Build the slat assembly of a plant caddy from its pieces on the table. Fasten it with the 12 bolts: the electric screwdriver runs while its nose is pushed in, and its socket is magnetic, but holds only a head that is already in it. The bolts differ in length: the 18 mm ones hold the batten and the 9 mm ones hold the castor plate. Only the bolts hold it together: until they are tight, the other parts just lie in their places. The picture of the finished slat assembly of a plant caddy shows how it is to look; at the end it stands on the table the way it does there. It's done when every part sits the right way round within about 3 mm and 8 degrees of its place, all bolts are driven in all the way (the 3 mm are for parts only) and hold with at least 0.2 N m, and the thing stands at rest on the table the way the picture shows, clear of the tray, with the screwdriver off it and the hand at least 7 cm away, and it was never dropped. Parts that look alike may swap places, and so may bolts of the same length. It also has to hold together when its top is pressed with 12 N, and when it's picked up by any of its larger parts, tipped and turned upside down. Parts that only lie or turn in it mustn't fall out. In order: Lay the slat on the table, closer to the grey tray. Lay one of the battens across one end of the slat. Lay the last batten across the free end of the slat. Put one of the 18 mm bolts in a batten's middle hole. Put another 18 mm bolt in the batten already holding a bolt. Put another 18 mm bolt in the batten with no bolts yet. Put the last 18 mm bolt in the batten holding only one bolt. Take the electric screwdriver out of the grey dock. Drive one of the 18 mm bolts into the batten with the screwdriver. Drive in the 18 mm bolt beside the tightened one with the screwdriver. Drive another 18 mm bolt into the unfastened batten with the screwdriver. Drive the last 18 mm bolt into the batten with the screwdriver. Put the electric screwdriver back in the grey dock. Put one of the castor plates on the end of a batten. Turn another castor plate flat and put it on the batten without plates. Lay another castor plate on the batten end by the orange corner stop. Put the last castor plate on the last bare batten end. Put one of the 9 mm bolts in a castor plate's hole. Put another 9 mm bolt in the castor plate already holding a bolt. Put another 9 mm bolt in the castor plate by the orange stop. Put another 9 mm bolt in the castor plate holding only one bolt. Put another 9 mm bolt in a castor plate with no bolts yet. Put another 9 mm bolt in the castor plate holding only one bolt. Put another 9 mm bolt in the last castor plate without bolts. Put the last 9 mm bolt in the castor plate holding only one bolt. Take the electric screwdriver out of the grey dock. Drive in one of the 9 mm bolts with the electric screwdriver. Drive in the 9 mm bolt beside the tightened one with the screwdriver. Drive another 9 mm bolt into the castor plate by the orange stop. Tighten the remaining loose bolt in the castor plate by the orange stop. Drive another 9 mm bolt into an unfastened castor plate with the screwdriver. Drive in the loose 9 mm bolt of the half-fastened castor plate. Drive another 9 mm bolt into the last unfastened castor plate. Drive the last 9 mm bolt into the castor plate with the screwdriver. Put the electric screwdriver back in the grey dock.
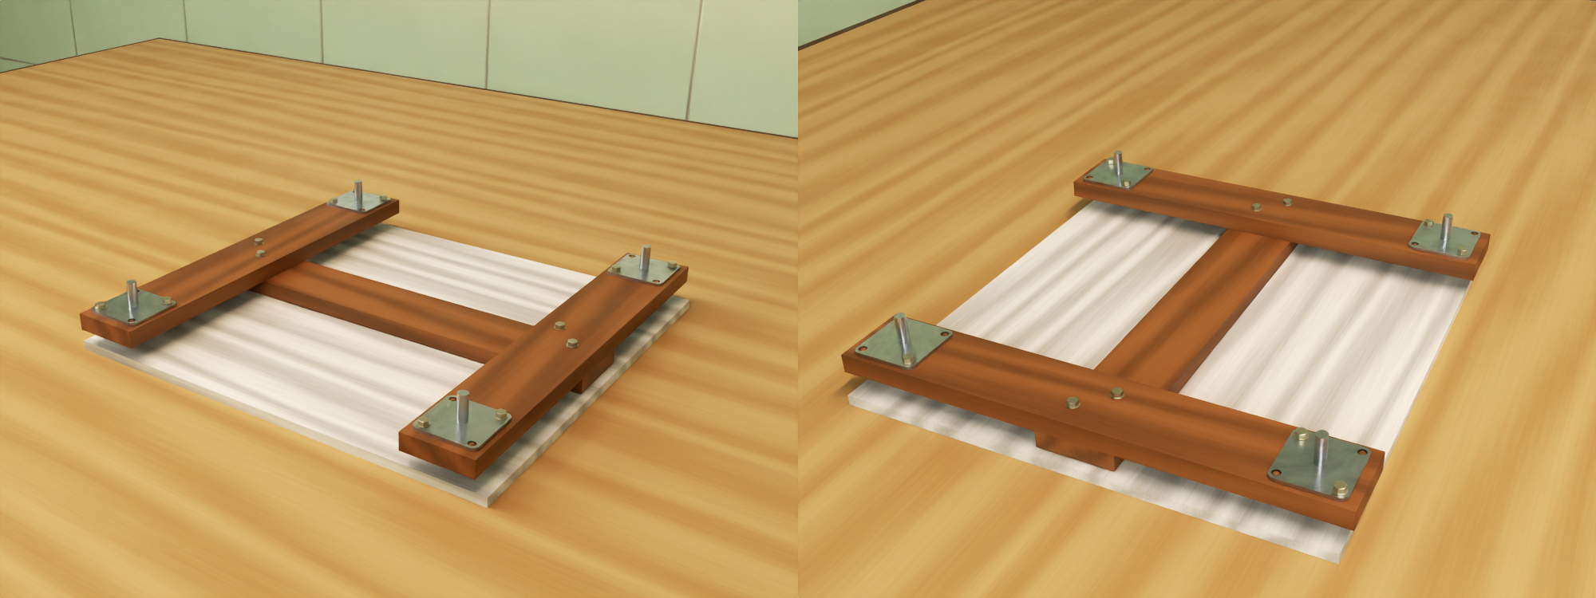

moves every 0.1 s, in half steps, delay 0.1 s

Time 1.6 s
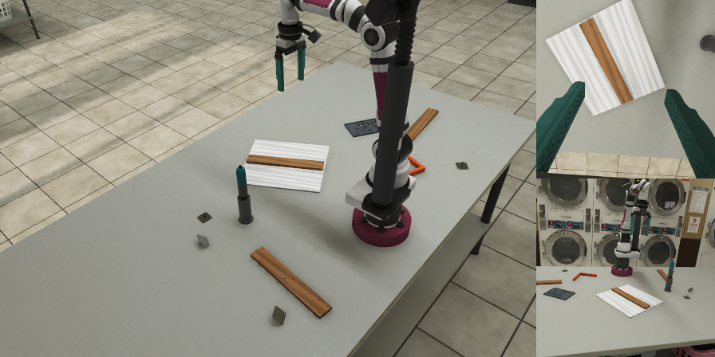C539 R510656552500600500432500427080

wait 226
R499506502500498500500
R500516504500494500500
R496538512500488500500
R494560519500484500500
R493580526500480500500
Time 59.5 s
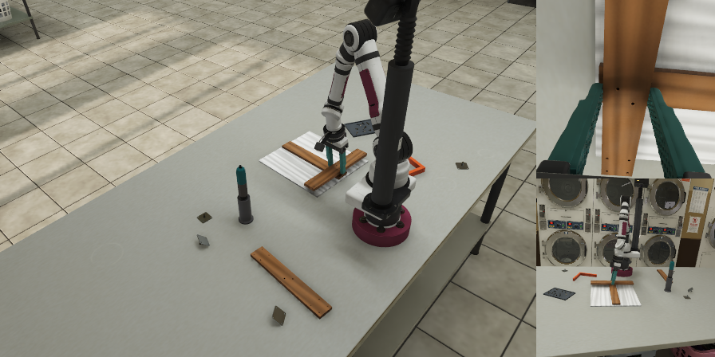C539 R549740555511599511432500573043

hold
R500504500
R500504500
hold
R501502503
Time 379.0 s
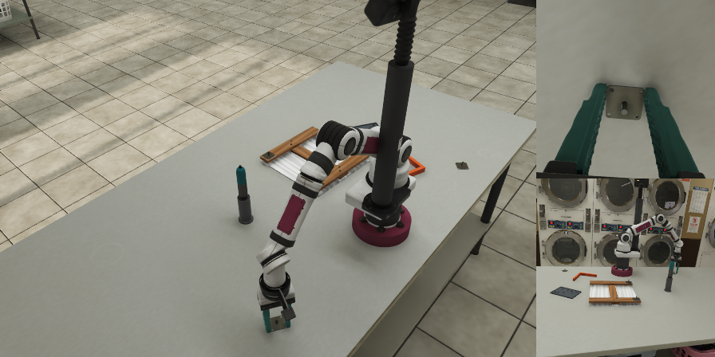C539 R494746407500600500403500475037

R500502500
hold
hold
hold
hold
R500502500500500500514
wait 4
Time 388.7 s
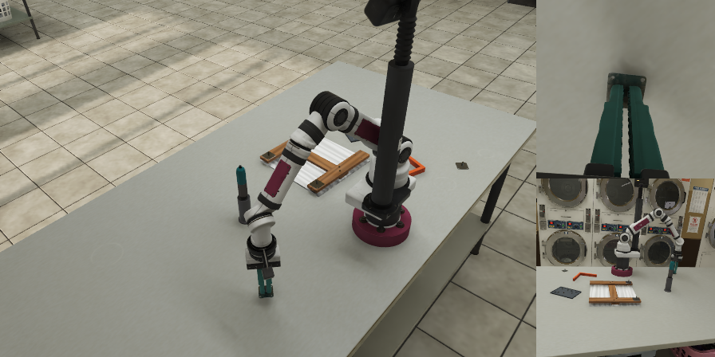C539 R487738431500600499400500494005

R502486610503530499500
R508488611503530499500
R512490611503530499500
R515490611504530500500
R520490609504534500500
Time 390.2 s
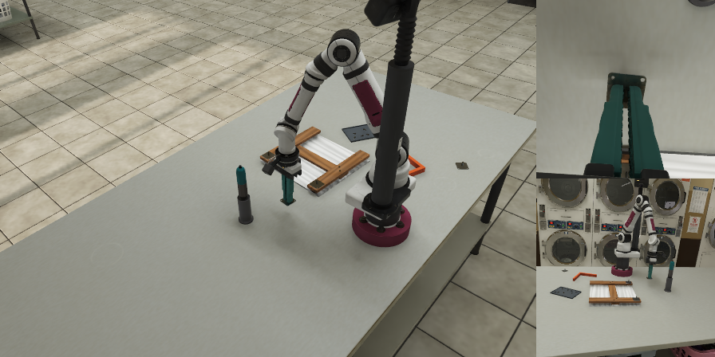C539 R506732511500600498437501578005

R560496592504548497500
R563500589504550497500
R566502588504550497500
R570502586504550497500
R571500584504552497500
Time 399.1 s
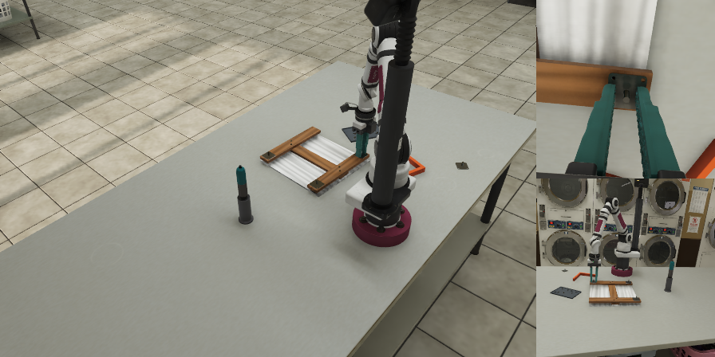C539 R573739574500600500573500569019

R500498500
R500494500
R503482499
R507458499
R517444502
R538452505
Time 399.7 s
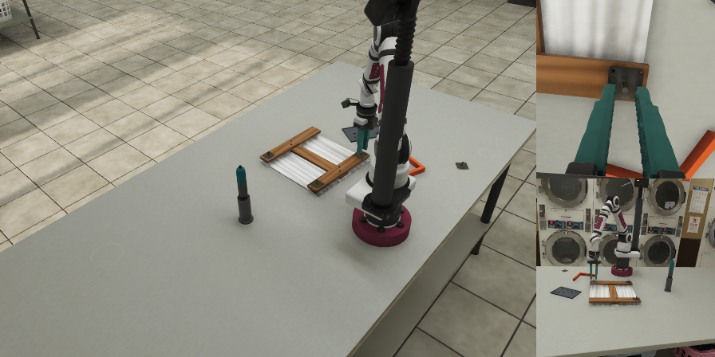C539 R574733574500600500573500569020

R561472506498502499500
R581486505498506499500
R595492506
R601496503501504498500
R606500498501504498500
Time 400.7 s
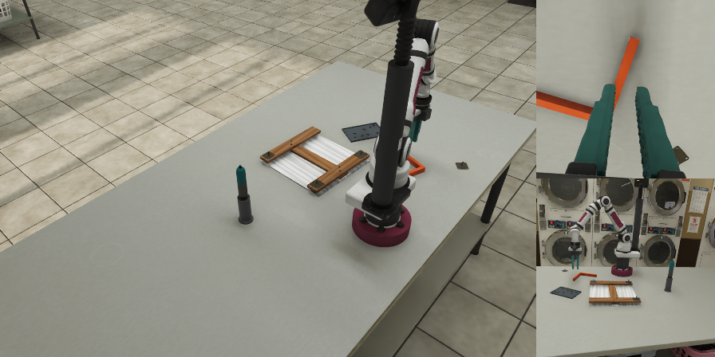C539 R618728573498600500577502564020

R604522477500502496500
R603526474
R602526471
R600526468
R594526465
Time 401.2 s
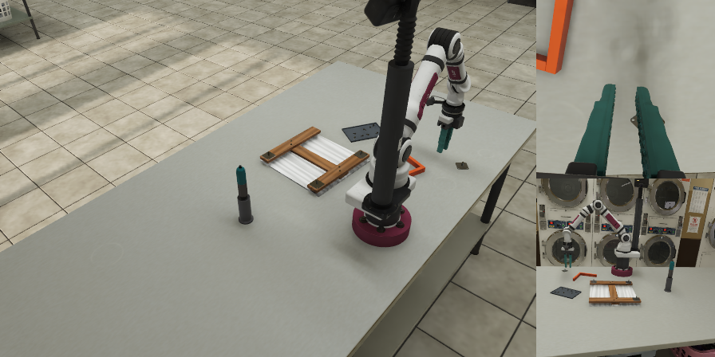C539 R644734567499600500578501563020

R579524468
R562520474
R539512483
R519506490
hold
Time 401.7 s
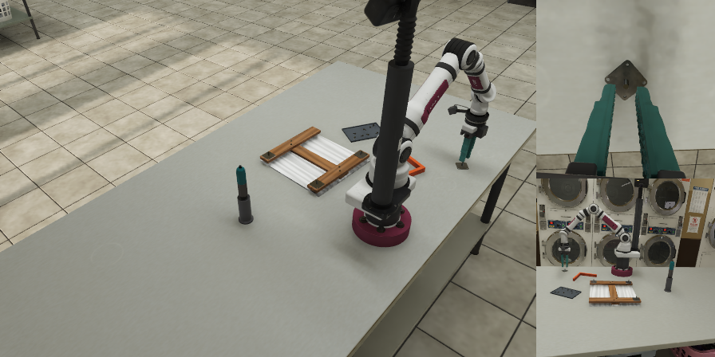C539 R660738560499600500578500563020

R502502501
hold
hold
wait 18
R500504500
R497508501
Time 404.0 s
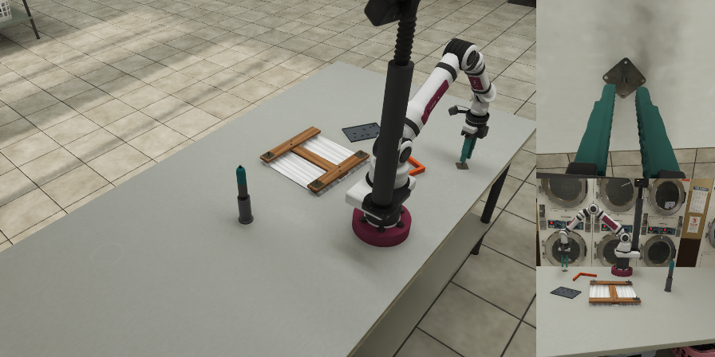C539 R660739560500600500578500563020

R496516503
R496522503
R497522501
R498520499
R498516499
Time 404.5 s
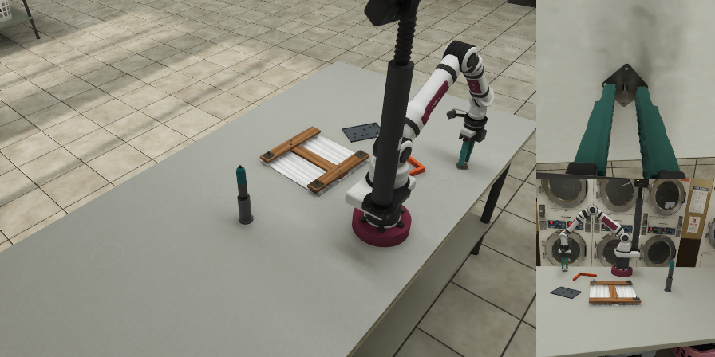C539 R659743561500600500578500563020

R498510499
hold
R500502500
R500500500500498500480
hold
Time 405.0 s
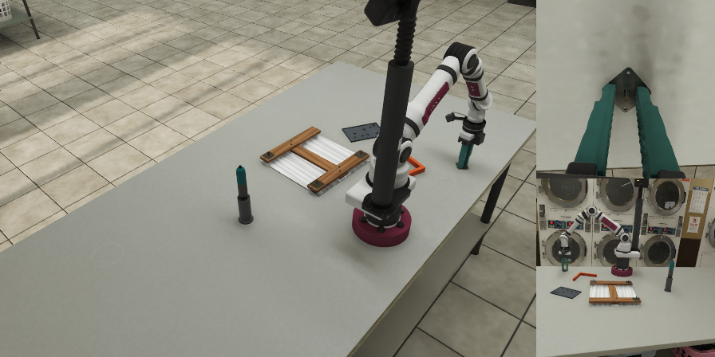C539 R659745561500600500578500563020

hold
hold
hold
hold
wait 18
R500496500
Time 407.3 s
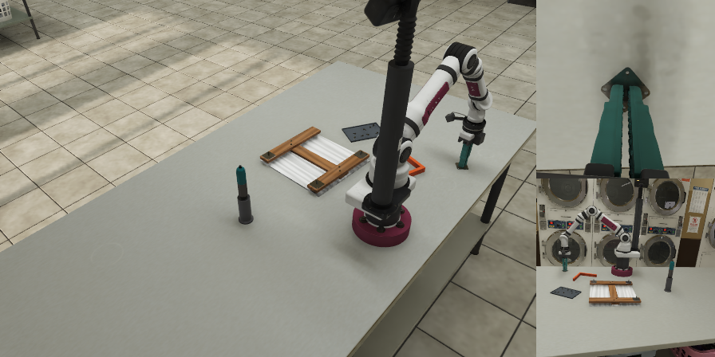C539 R659745561500600500577500564005

R499488502
R492478511500498500500
R479468525500494500500
R460468544499490502500
R443476563501484503500
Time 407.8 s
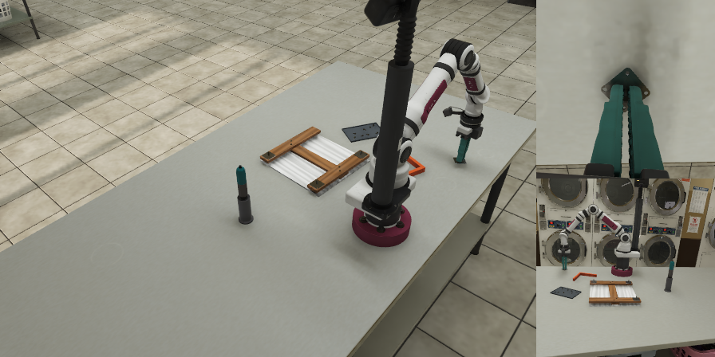C539 R656740564501600500575500566005

R430480574502480501500
R422482576502478501500
R419484574501480503500
R418486572501480503500
R415486568502478501500
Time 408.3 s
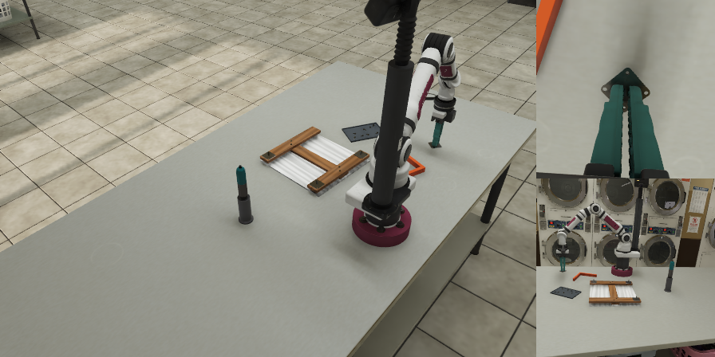C539 R638735583500600499563501578005

R414486562502478501500
R408488557502480501500
R404490555501480503500
R402492551501480503500
R400492550501480503500
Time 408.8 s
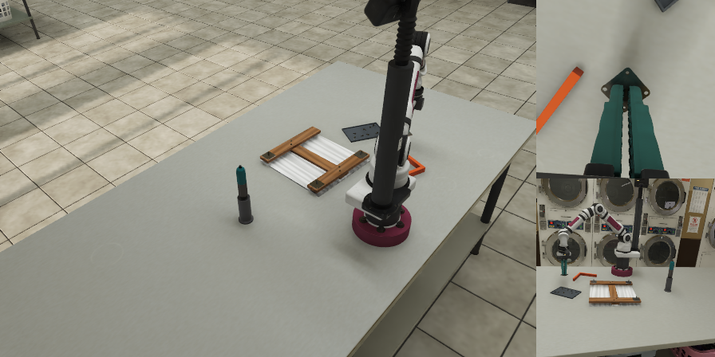C539 R615732598501600499548500588005

R399494548501480503500
R398496545501480503500
R396500541502480501500
R393502538502480501500
R392506532501482503500
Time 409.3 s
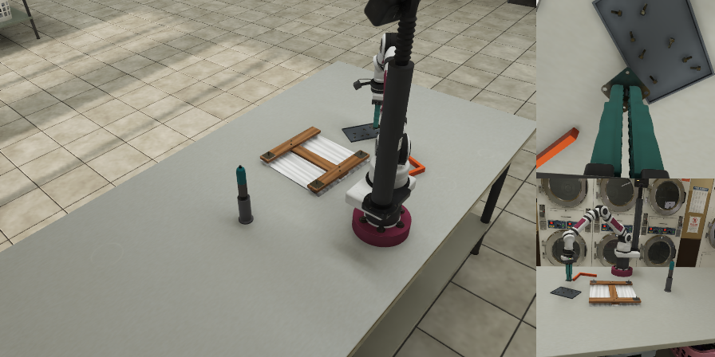C539 R589731609501600500531500595005

R392506528501482503500
R390506522501482503500
R388508521501482503500
R388510517501482503500
R389510512501484503500
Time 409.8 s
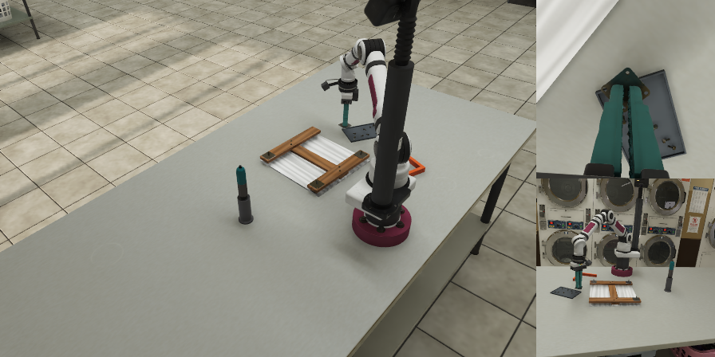C539 R561733616501600499516501599005

R398510508502486501500
R411510504502488501500
R436506504501490503500
R462504502
R483502502
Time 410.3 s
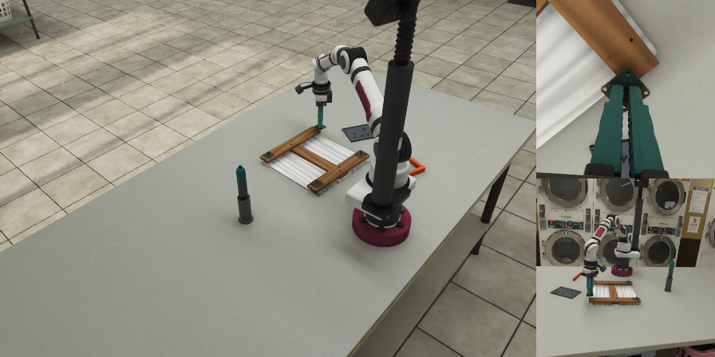C539 R539734617500600500505500600005

hold
hold
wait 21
R497502501
R491504500
R484506500
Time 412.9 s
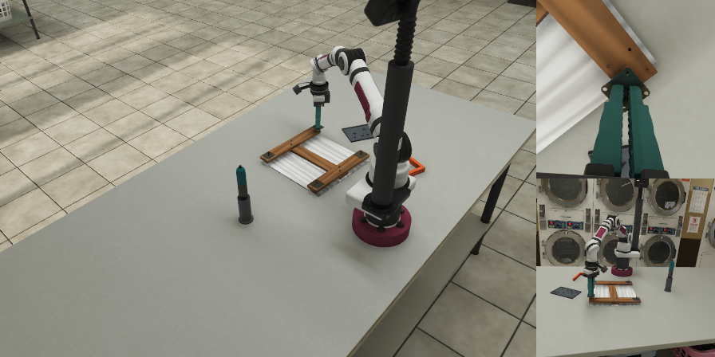C539 R538735618500600500505500600005

R478508502501500498500
R478512504
R483512502
R490508501
R496506500
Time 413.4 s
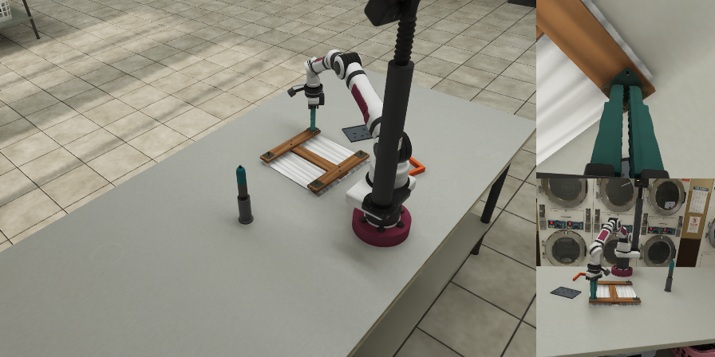C539 R533737618501600500505500600005

R498504499
R500504500
hold
R500504500
hold
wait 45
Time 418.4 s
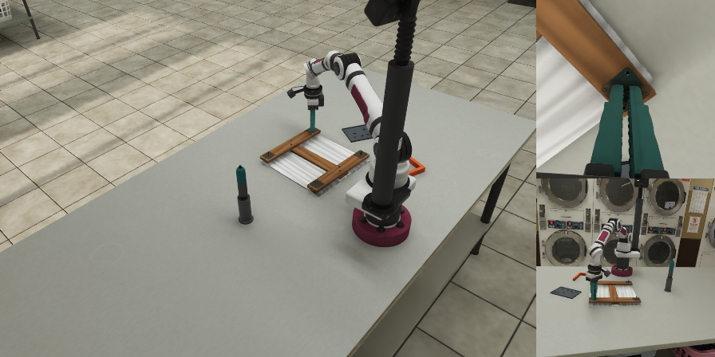C539 R533738618501600500505500600005

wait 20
R500502500500500500515
hold
hold
hold
hold
hold
hold
R500494500
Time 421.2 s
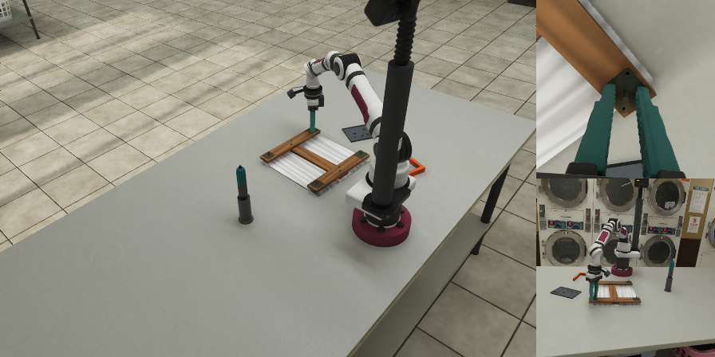C539 R533739618501600500505500600020

R500488500
R508478502500502500500
R522472505501506498500
R547474510500512496500
R570480513498516495493
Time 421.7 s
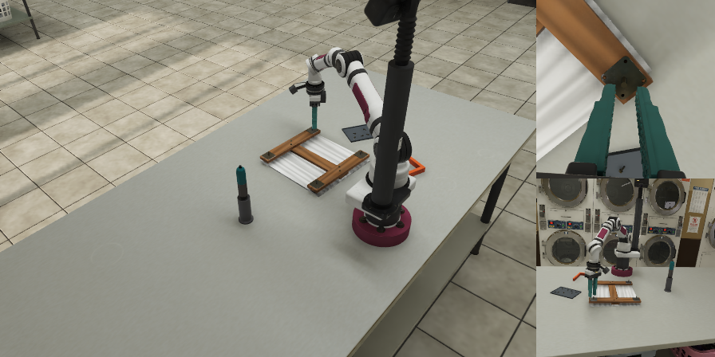C539 R536734619501600500507499600020

R589488516497520494500
R600492518498522492500
R602500517498522492500
R601504516498522492500
R600510513499524490500
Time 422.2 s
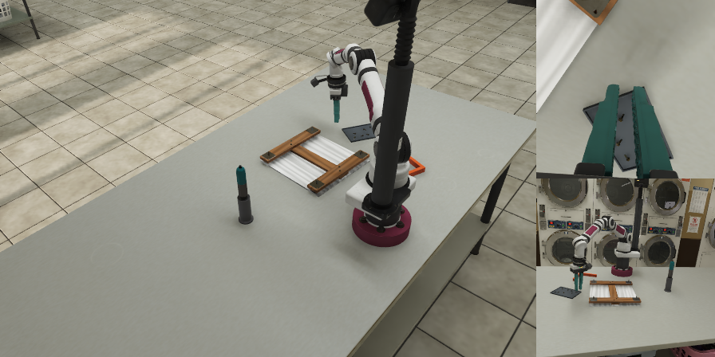C539 R559732623506600497525501597013

R600514513499524490500
R588516509498520492500
R571514507498516495500
R546510502500510496500
R525506500500504496500
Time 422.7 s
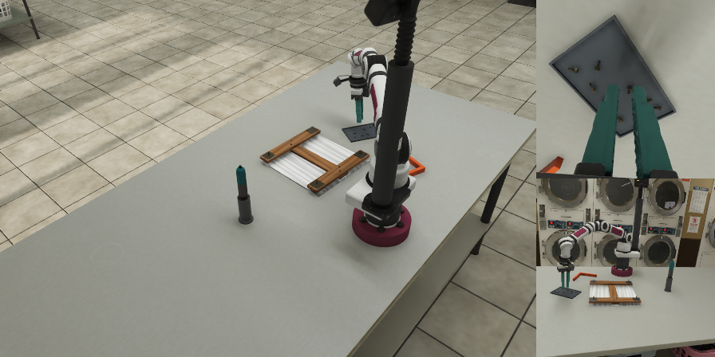C539 R581735625511599494542501591013

R509502500
hold
hold
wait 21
R500502500
R502506501
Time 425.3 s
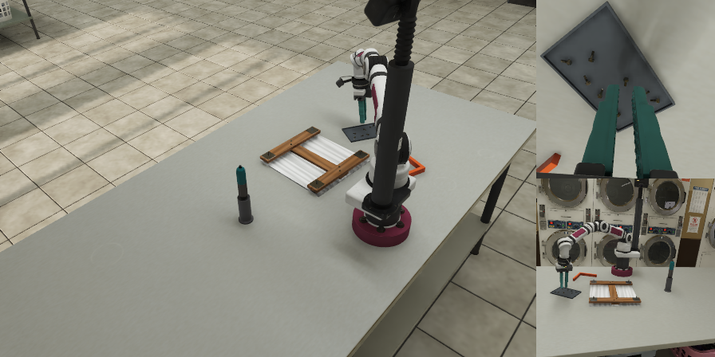C539 R583735625513599494543500590013

R501516498
R501526498500502500500
R500532500
R500534500
R502528501
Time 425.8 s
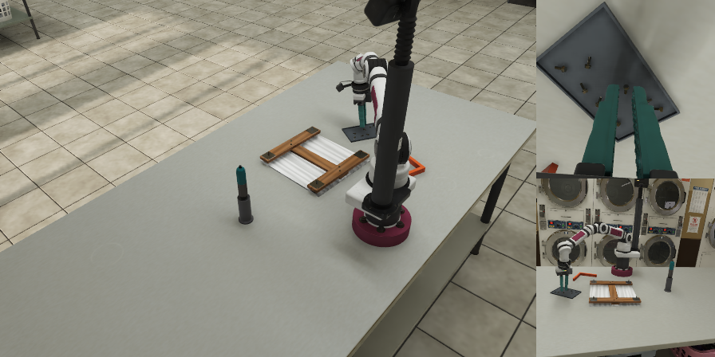C539 R583741625513599493544501590013

R503520499
R503512499
R500508500
hold
hold
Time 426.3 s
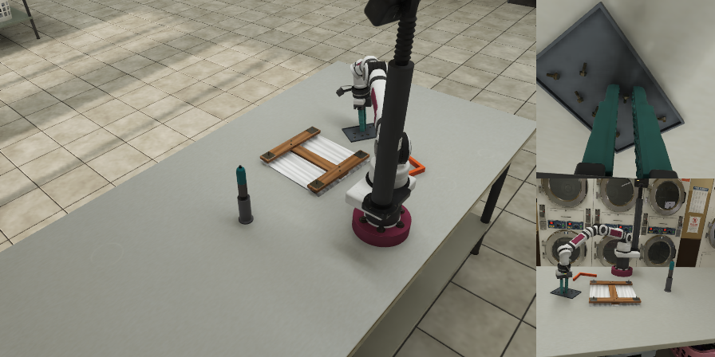C539 R584745625513599494544500590012

R500502500500500500487
hold
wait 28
R500500500
R498496499
R494488499501496503500
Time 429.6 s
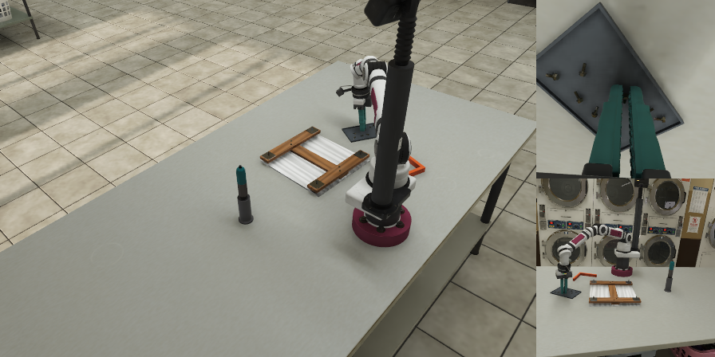C539 R584745625513599494544500590006

R487478500502490508500
R469476499504482518500
R447476496508472532500
R429480493510468544500
R414478490511472556500
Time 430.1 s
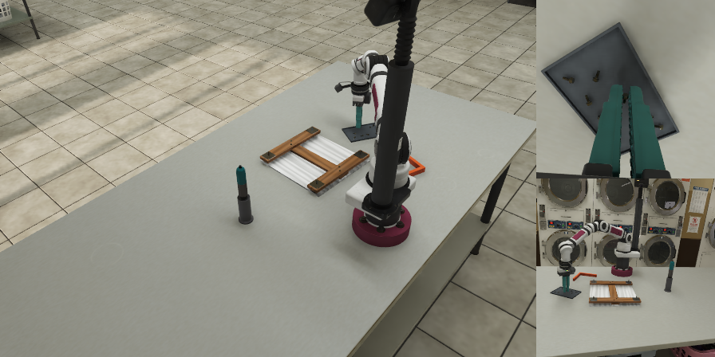C539 R577741625501600498532501595006

R405478490511480563500
R404480489508486568500
R404484484506488569500
R405486482506484569500
R412486482509482564500
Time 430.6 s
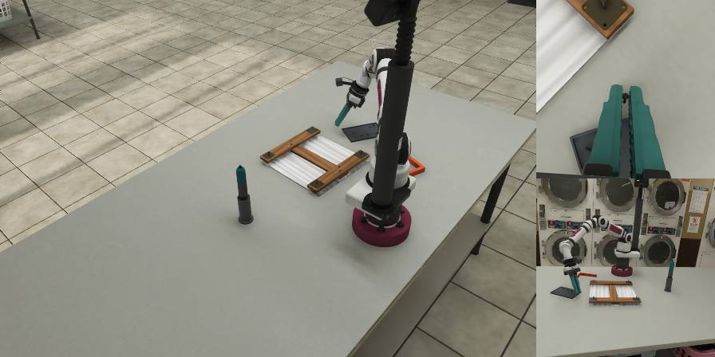C539 R554736622451587503513504599006

R424488484510480553500
R443492487509484539500
R465496493505490525500
R484500496502494513500
R494500499
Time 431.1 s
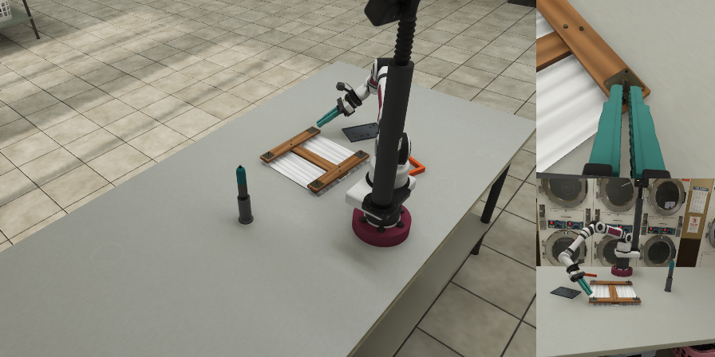C539 R537733618421561499498500600006

hold
hold
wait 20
R500502500
R500506500501500498500
R500510500
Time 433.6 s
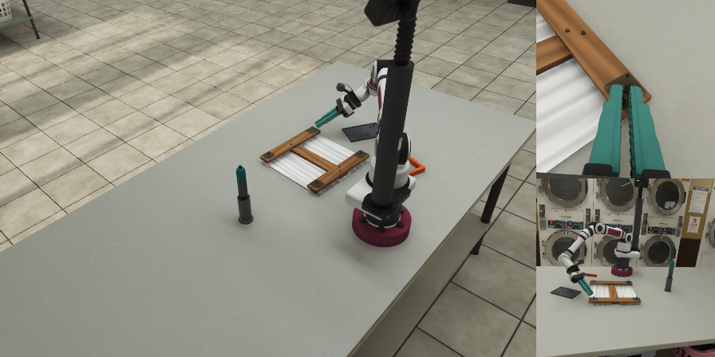C539 R536734618420560498497499600006

R500514500500500496500
R500512500
R498508499
R498504499
hold
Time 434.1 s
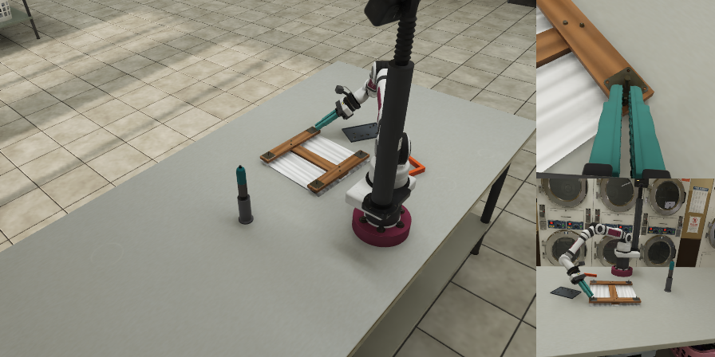C539 R536736618421561498497499600006

R500502500501500503500
R498502499499500506500
R498502499499500511500
R500502500499500518500
R502500501500500525500
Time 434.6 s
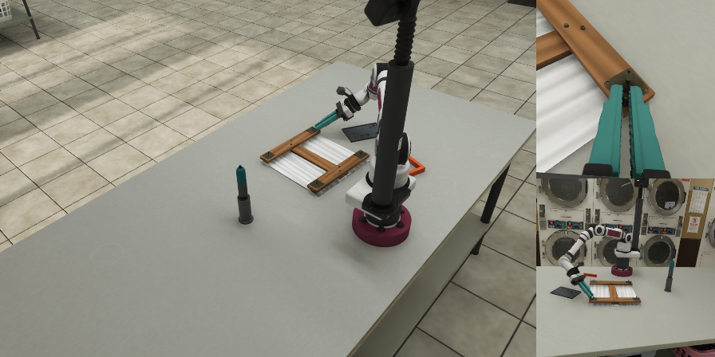C539 R536737618418557498497499600006

R502500501500500525500
R503500499500500521500
R503500499499502515500
R502500501500502509500
R500502500500500504500
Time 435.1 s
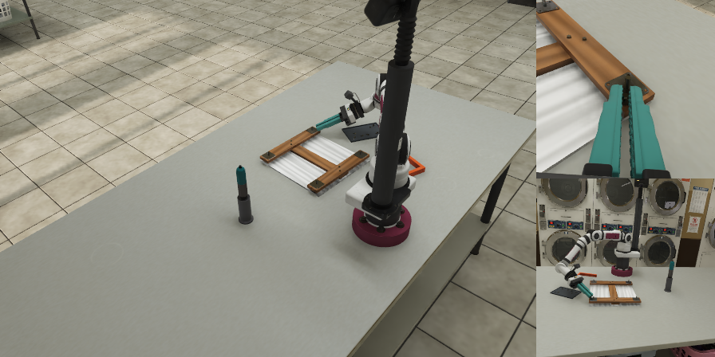C539 R537737618409541498497499600006

hold
hold
hold
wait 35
R500500500500500500514
R500500500500500500504
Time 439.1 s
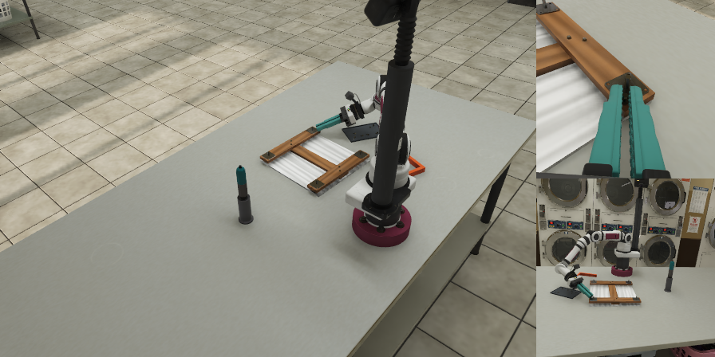C539 R537737618409540498497499600006

R502498501
R502494501
R504490502
R509484500506498497500
R516478500515496494500
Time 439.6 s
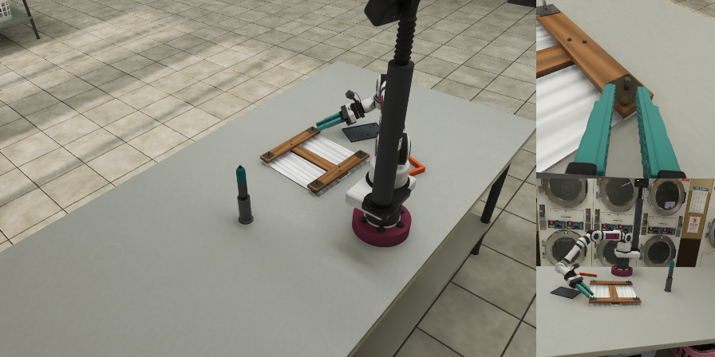C539 R537736618409541498497499600020

R523482499527490487500
R530490500541484479500
R533496502551476473500
R535500503555472471500
R536500501555468471500
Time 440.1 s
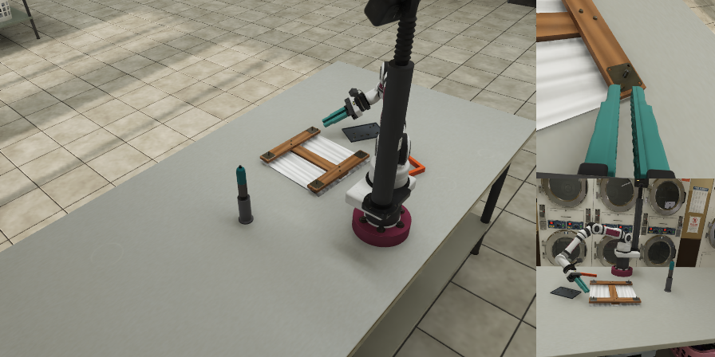C539 R544732618416555502481468593010

R536500501554466468503
R534502500552462467500
R534502500548460467500
R534502500544458465500
R532502499541456466500
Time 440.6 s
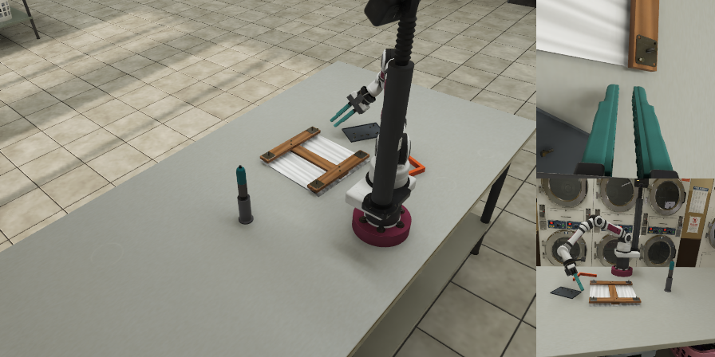C539 R553732618433574508443442559013

R532502499539452466500
R532502499536448467500
R532504499532446465500
R530504500530446466500
R530504500529444468500
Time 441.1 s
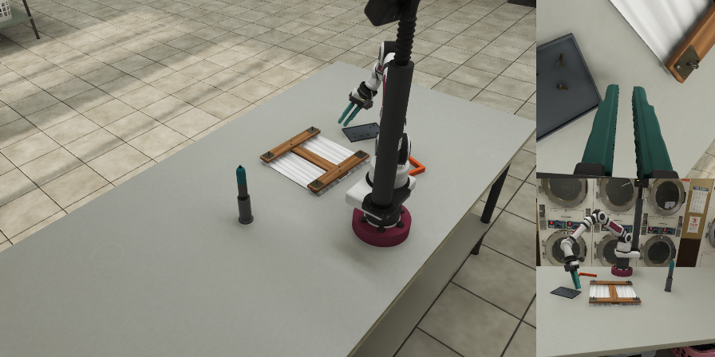C539 R561733618454588510412453506013

R530504498526442469500
R531504497522442469500
R531504497517440468500
R530504498515440467500
R530504498514440471500
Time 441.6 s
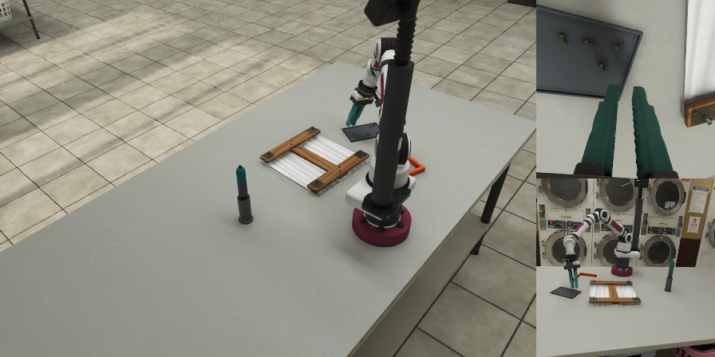C539 R569734618474596510414482452013

R529504497509446475500
R524504497505454478500
R514502499503470486500
R507502499502484492500
hold
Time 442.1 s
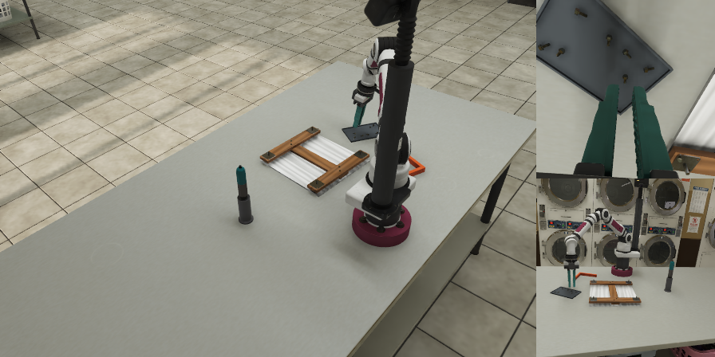C539 R575735617488599509438499421013

hold
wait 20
R500502500
R500506500
R500518500
R500528500
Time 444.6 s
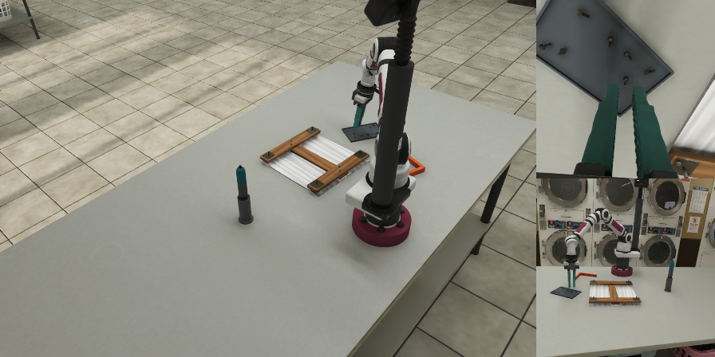C539 R575736617489599509439500421013

R498532499
R498532499
R500528500
R500522500
R500514500
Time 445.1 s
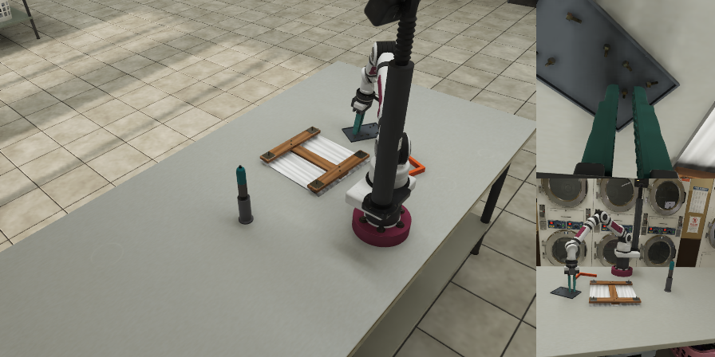C539 R575743617489599508439500421013

R500506500
hold
R500502500500500500487
hold
hold
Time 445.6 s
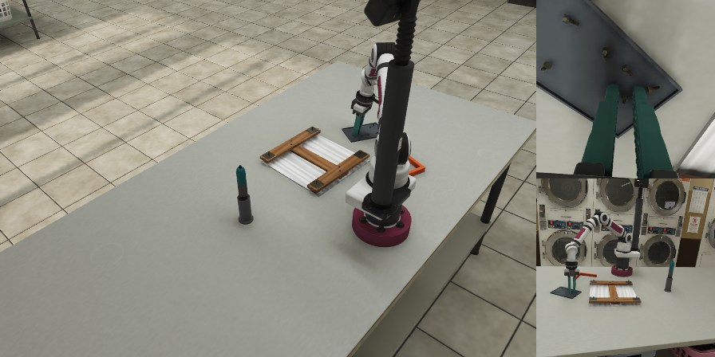C539 R575745617489599509439500421008

hold
hold
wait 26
R500500500
R500496500
R497488501501496498500
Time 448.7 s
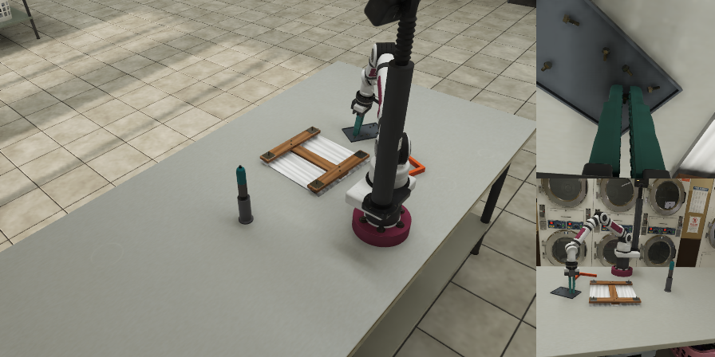C539 R575745617489599509439500421006

R490478501502486492500
R480472503503474486500
R467470502501458478500
R458470502500446470500
R451470503501440464500
